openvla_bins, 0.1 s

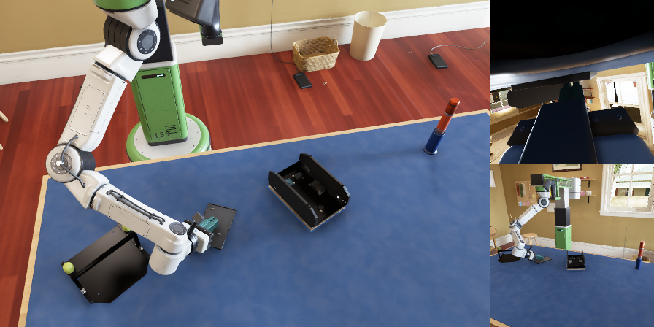R -101 183 1217, 47 -26 85, -85 -40 35, 5. Base. Camera 1819, 0 -66 -75

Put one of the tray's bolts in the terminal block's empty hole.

130 121 121 124 129 122 0 128 128 128
